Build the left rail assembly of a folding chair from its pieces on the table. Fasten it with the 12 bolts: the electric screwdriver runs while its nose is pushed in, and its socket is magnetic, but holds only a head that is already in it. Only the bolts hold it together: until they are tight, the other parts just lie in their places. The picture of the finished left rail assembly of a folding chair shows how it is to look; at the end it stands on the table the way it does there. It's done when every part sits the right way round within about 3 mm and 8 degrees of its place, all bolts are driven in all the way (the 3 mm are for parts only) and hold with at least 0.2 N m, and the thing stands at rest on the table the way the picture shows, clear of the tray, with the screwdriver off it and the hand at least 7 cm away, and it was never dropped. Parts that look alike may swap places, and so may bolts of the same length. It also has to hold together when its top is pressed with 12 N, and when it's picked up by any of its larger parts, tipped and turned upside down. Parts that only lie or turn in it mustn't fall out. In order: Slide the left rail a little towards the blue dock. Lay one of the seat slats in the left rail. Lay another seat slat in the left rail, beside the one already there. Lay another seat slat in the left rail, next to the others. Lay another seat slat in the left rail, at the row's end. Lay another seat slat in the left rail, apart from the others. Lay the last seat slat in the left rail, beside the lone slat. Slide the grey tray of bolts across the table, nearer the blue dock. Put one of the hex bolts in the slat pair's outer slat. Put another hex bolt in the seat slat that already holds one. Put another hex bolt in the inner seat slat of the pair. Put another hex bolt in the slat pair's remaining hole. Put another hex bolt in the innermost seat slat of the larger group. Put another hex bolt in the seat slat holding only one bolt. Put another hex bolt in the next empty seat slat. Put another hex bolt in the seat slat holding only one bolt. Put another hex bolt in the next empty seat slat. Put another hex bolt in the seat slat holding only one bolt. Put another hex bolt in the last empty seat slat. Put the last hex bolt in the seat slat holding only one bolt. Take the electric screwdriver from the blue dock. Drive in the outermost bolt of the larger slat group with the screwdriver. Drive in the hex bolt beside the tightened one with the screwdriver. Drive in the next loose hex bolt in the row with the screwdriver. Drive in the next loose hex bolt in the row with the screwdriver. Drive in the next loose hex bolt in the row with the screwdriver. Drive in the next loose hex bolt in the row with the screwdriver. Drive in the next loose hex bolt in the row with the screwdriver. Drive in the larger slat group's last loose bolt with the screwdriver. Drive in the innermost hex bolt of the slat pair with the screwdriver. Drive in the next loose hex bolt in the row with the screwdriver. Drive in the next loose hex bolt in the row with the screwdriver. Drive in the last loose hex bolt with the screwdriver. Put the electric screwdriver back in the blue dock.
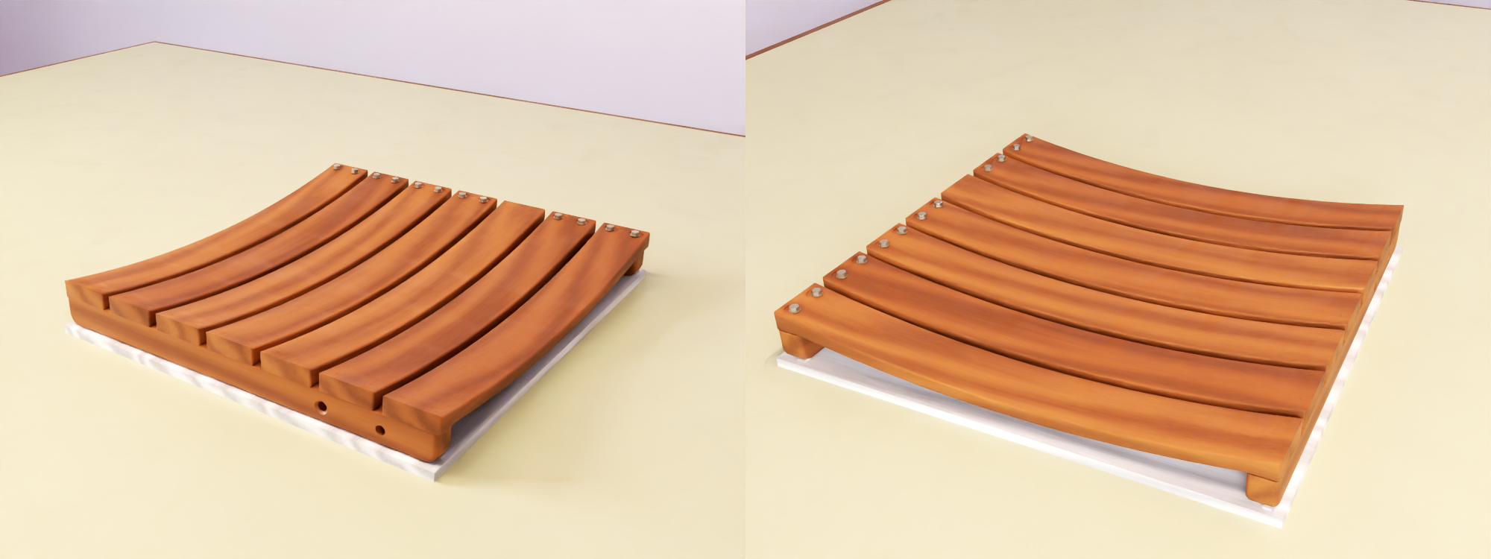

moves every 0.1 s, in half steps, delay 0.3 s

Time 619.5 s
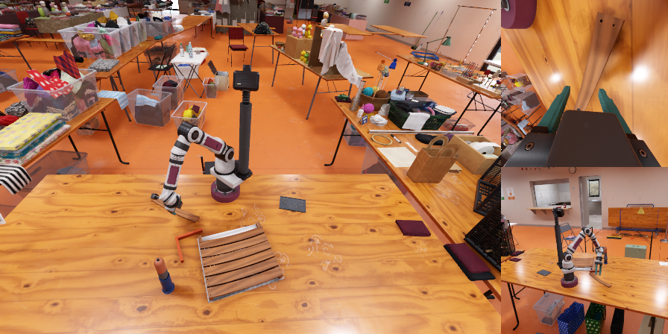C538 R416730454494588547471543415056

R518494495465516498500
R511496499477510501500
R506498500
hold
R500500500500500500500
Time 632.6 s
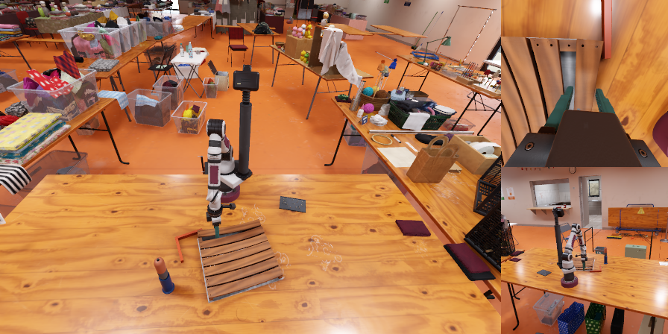C538 R469738424500600500475500597051

R498480501
R493478504501500502500
R483482509504500507500
R461486519508500515500
R439486529512498522500
R428486537513498525500
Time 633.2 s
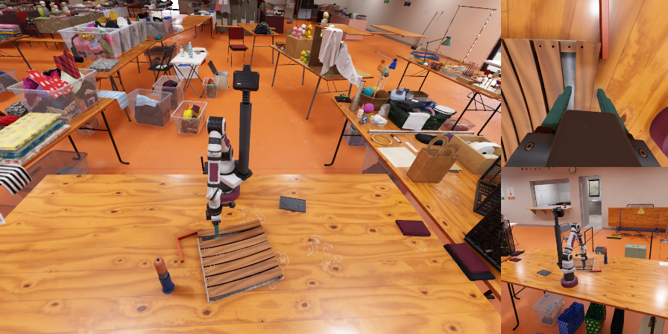C538 R469735424499600500475499597050

R426484538515498527500
R441492530512498522500
R463502518508498515500
R483510507
R496512499501498504500
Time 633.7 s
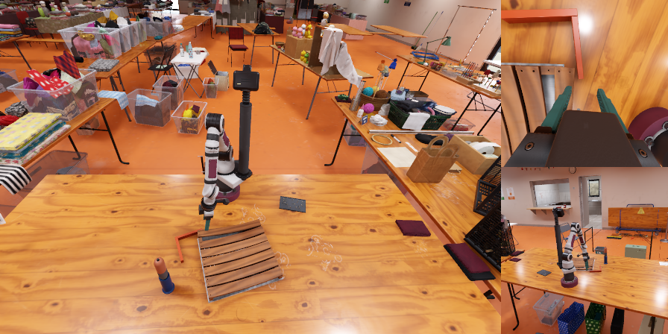C538 R454731432481598510475486596050

R502510488501496502500
R503506478499492502500
R501502475500492500500
R503502478500492500500
R503500484
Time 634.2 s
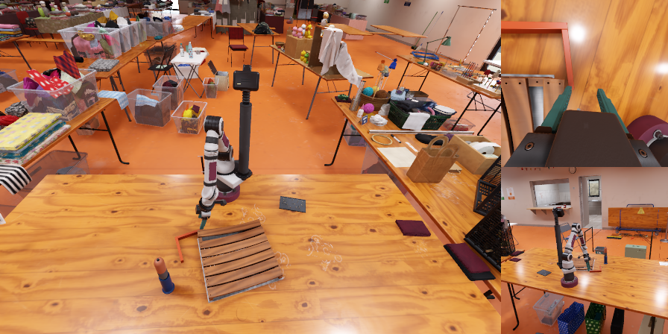C538 R449733433474596513474481595050

R502500488498496499500
hold
hold
hold
hold
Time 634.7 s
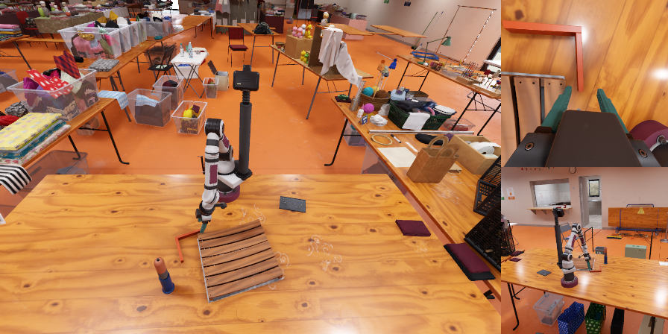C538 R450733428474596511469481593050

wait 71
R500498500
R502492501
R504484501
R512476502502496499530
R528472498504492495500
R548472494505488491500
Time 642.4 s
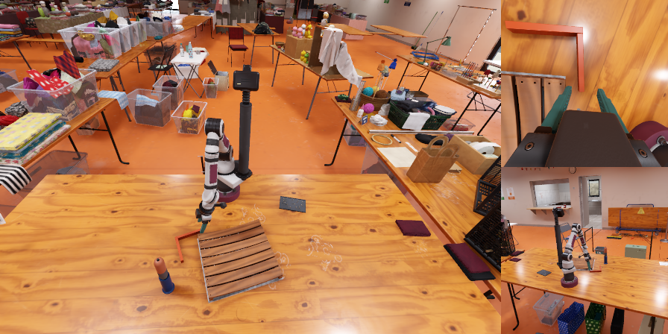C538 R450733428474596511469481593050

R572478491508482488500
R590486492510478482500
R604494496511476478500
R610498504511476476500
R612500509515476473500
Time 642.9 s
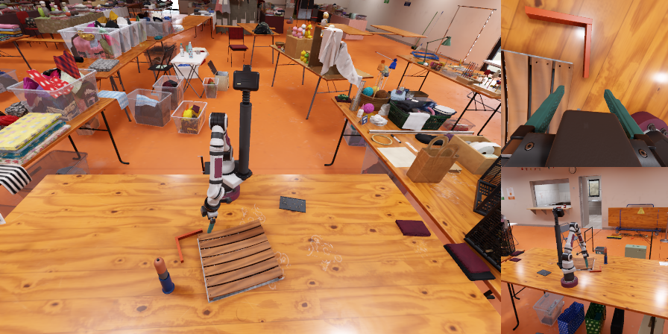C538 R460726427478597512459480589080

R612500517515478471500
R609498527516478469500
R607498535518478470500
R607496541520478469500
R604496551521480467500
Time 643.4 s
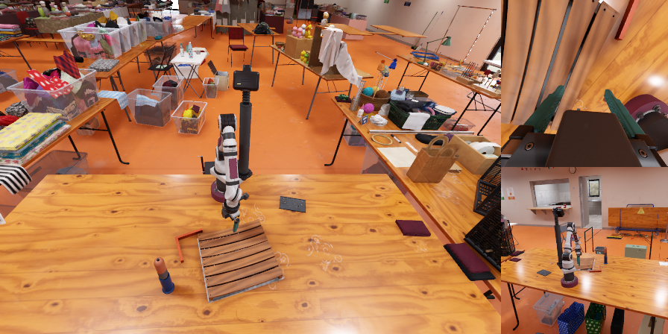C538 R488725429493598520438481576080

R598498557521482467500
R591500565523484467500
R587500573526486468500
R580500579528486469500
R574504585530488470500
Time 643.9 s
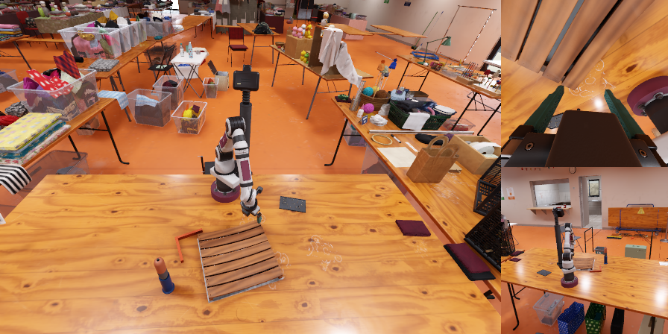C538 R514724440513592536420488559080

R566508591530492470500
R557512593532494472500
R548516590532496476500
R537516583529498482500
R528516567523500486500
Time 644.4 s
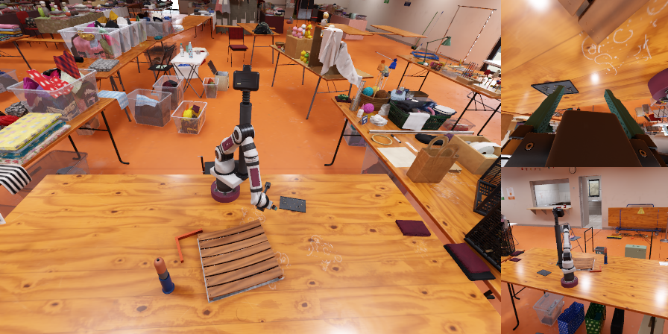C538 R535725461529575559412497547080

R516514545517502491500
R508510528512502495500
hold
hold
R500500500
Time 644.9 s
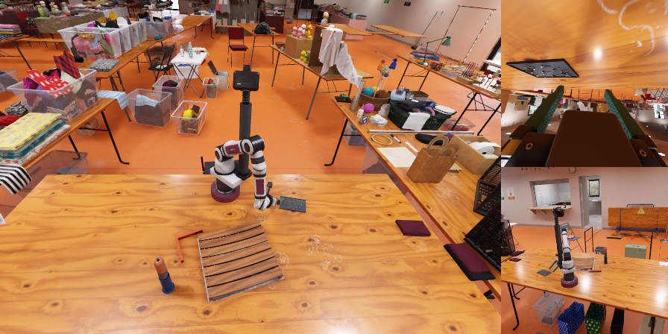C538 R544729480537555574411500545080

hold
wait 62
R501504502500502500500
R505512506500506500500
R508522509500510500500
R509532511500514500500
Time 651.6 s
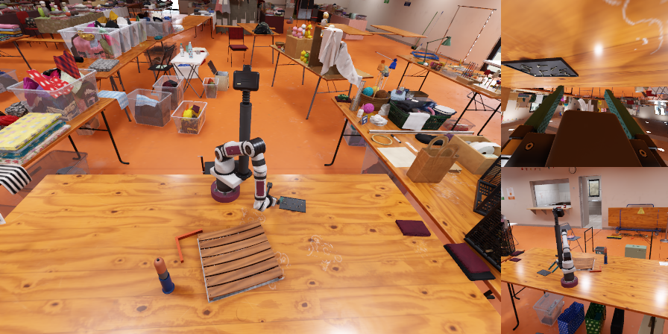C538 R544729482538553575411499545080

R507536511500512500500
R503532505498508499500
R502524501
R500518500
R500512500
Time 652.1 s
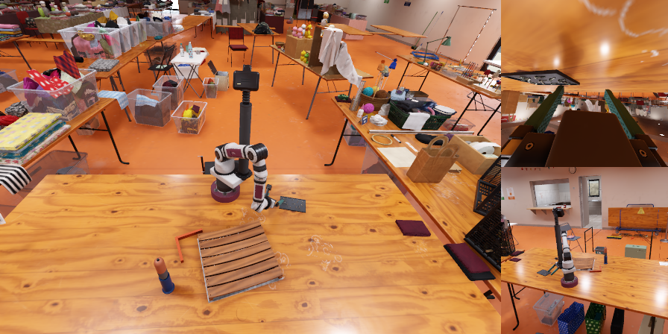C538 R546736484545553572415499553080

R500508500
hold
hold
R500504500
hold
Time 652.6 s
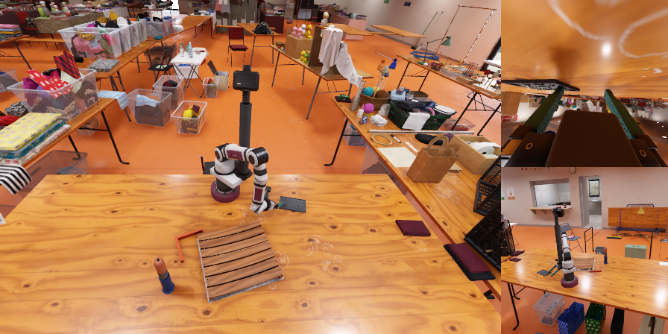C538 R546740484546553571416501554080

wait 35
R496504499499498504500
R491504495499494504500
R481504492496490505500
R472504489493484508500
R460504486491482510500
R457504483491480508500
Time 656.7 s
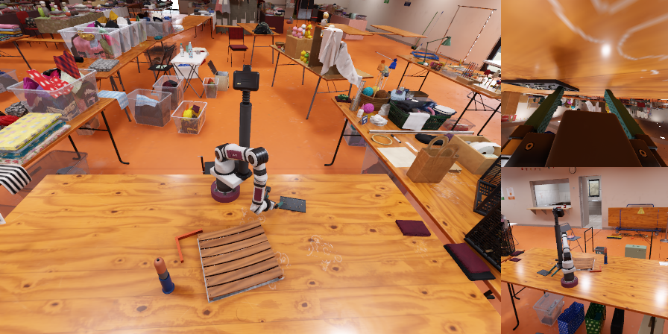C538 R546740484545554572415501553080

R455504482489480507500
R455506482489480507500
R455506482489480507500
R455506482489480507500
R455506484489480507500
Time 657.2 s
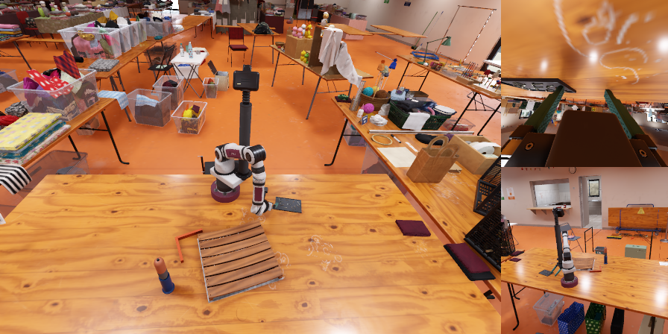C538 R537740480531560574408501538080

R453506483489480507500
R453506483492482506500
R450506485492482506500
R450506485492484506500
R452504485494486506500
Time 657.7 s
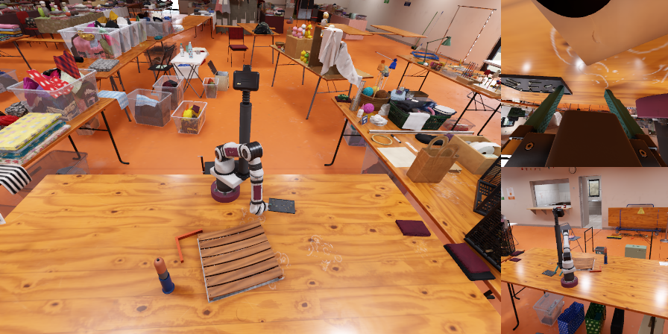C538 R525740475516568572402502520080

R454504486496486505500
R454504488499488504500
R454504486501488504500
R457504485501488504500
R456504487503490505500
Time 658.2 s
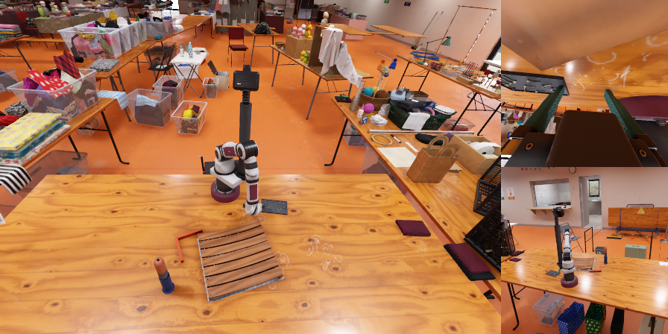C538 R515740472507570571400502508080

R455504488505490506500
R454504486503490503500
R454504486503492505500
R456504487
R459504485
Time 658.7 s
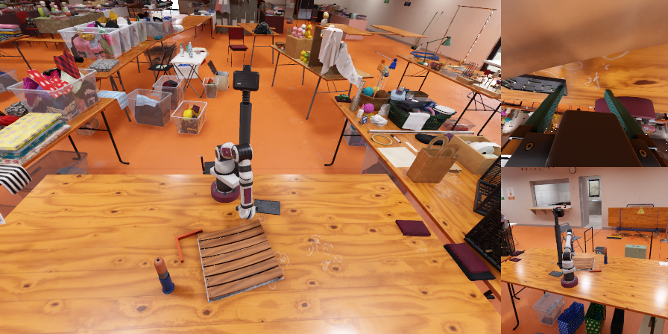C538 R505740468501568573400501500080

R462504486
R471504491499496504500
R480504496
hold
hold
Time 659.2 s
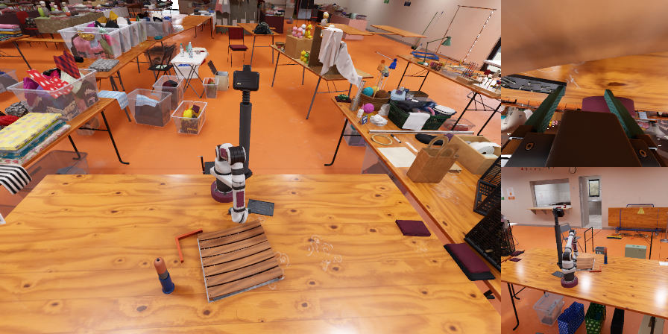C538 R495740464499567574400501498080

hold
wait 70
R496502499
R498498501
R501490502
R505480506499502502460
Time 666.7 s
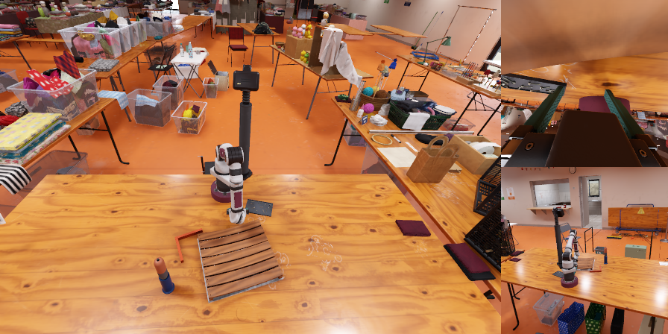C538 R493740464499567575400501497080

R511480512502506501460
R518484518506508502460
R521490521508512500460
R524496524509514499460
R525500527509514499460
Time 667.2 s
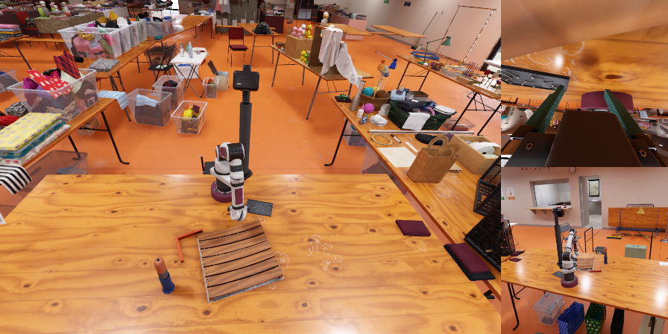C538 R495736466500566575400500499072

R525500527508514500500
R524500524509514499500
R524500524509514499500
R519500520506512500500
R512500514504508499500
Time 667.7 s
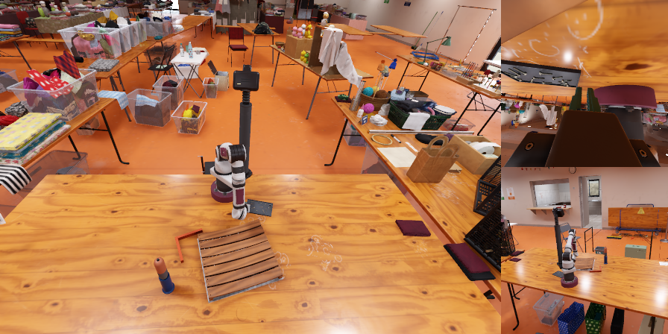C538 R502736473510560579401500512010

R508500507
hold
hold
hold
hold
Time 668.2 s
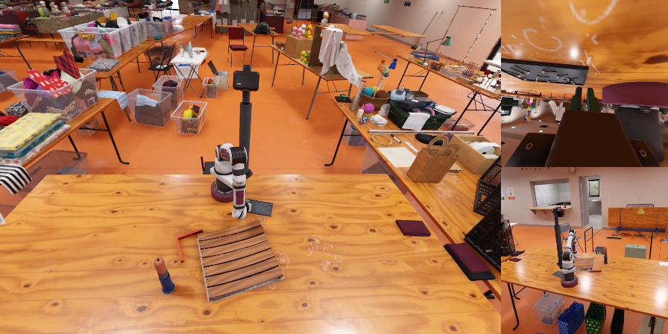C538 R505736476515557581402500518010

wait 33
R500502500
R500508500
R500512500
R500516500
R500516500
R498512499
R498508499
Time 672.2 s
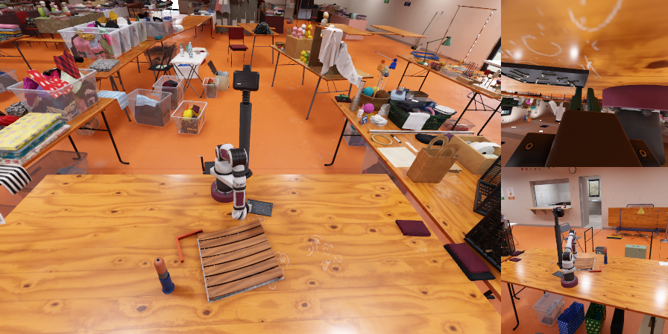C538 R505738476515557581402500518010

hold
R501502498
R501502498500500500490
R500502500
hold
hold
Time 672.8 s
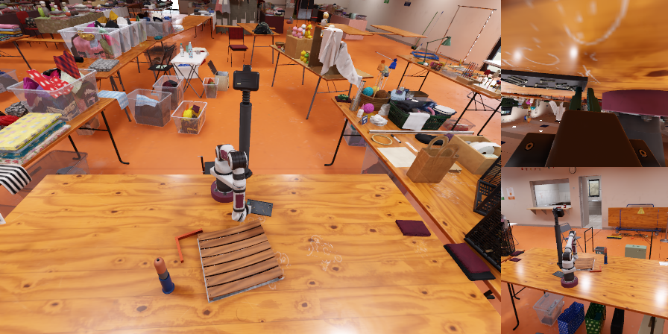C538 R505740476515557581402500518010

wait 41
R497502497498498501500
R492502491498494501500
R484502483496486501500
R478502477494480500500
R473502473491478501500
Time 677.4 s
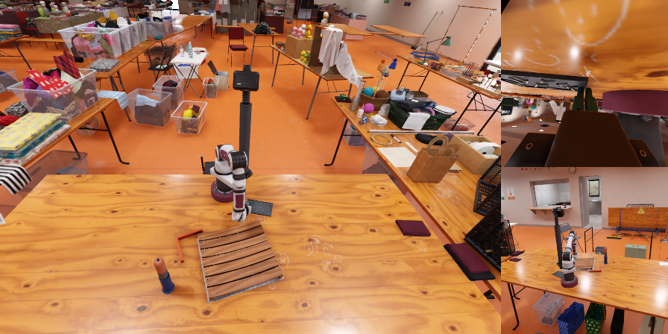C538 R505740476515556581402500518003

R473502471491478501500
R472502468491476501500
R470502468491476501500
R468502467489478501500
R466502467492478500500
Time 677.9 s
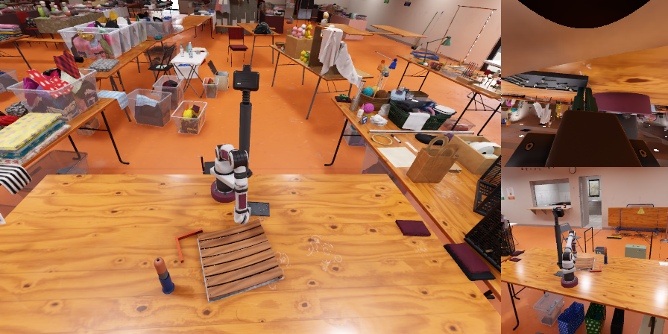C538 R500740470501560580400500502003

R464504468492478500500
R464504468492480500500
R461504469489480501500
R463502472489482501500
R467502477492486500500
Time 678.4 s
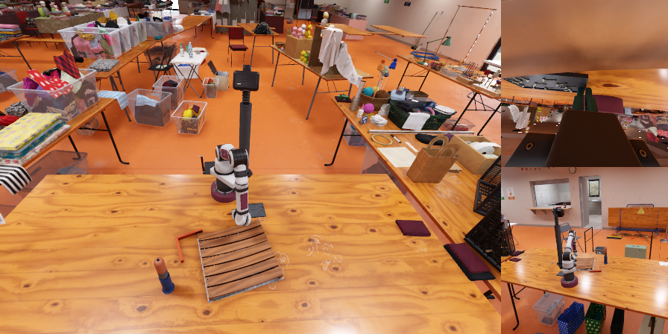C538 R493740463488564576401501483003

R477502487494490500500
R485502493
hold
R494502498
hold
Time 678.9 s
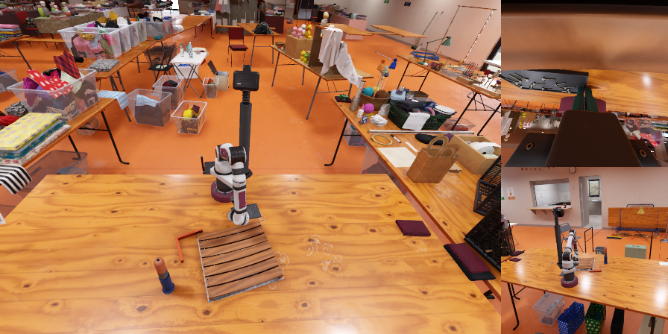C538 R486740458481569570404501473003

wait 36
R496502499
R491504495
R485504493498496499500
R474504488494494500500
R465504483492492500500
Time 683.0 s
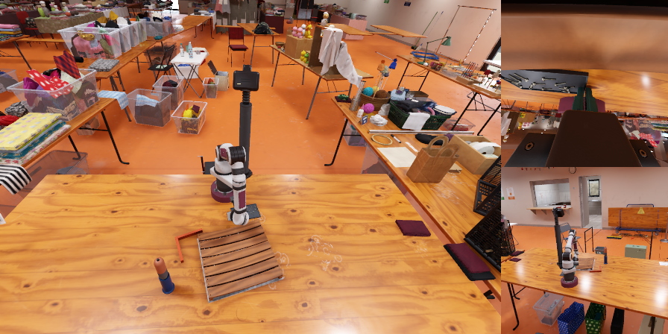C538 R485740458481569570404500473003

R458504481492492500500
R455504482492494500500
R456504487492496500500
R455504488492496500500
R455504490490498499500
